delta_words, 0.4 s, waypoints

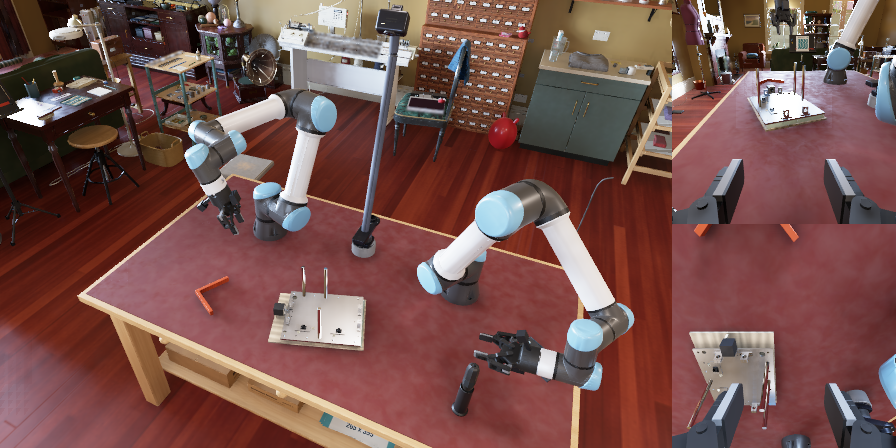R -323 950 1229, 34 94 -3, 9 0 100, 62. L 451 1080 828, -88 16 45, 45 0 89, 62. Camera 1252, 1 61 79, 100 -2 0

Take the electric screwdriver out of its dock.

R tipaway 0 L right 19 down 5 near 94 tipaway 2 ccw 15 tipleft 8
